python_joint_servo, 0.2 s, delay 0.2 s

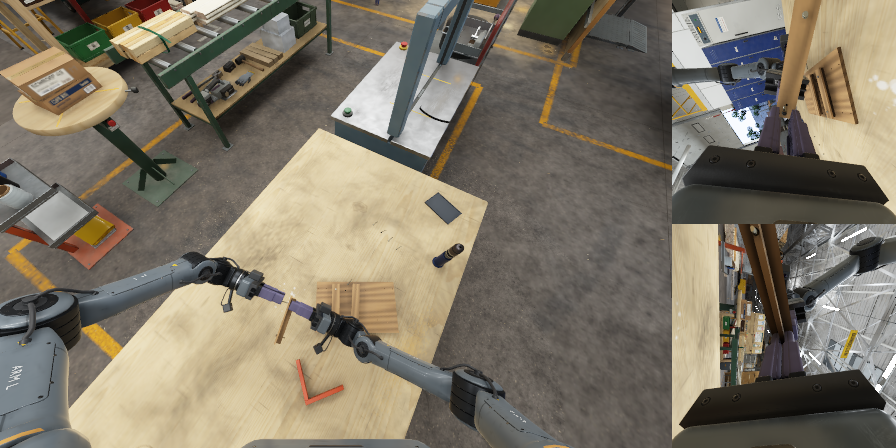R joints 8 15 -76 68 17 47 88, 301 136 166, 37 89 27, -46 -8 89, 5. L joints 56 52 -109 81 -28 61 79, 324 180 183, -34 -91 -25, 46 7 -89, 15. Torso joints 577. Base. Head 0 64. Camera 222 0 929, 44 0 -90, 0 -100 0
right.servo_j([0.134, 0.257, -1.322, 1.191, 0.292, 0.818, 1.528])
right.gripper.move(0.005)
left.servo_j([0.983, 0.909, -1.902, 1.421, -0.497, 1.070, 1.383])
left.gripper.move(0.015)
torso.move(0.577)
base.move(0.000, 0.000, 0.000)
head.move(0.002, 1.118)

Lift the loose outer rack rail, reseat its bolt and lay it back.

right.gripper.move(0.000)
left.servo_j([0.947, 0.922, -1.868, 1.440, -0.471, 1.048, 1.403])
head.move(0.004, 1.118)
